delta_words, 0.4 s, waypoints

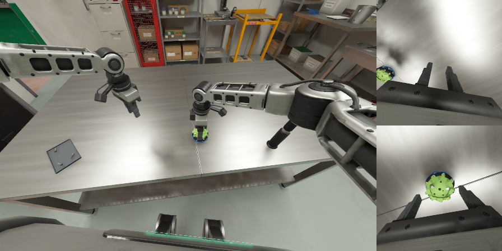R 53 470 370, 1 100 0, -4 0 -100, 92. L -230 371 385, 1 100 0, -79 0 62, 34. Base. Head 5 50. Camera 520, 0 77 64, 100 0 0

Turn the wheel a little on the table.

R left 1 down 13 near 2
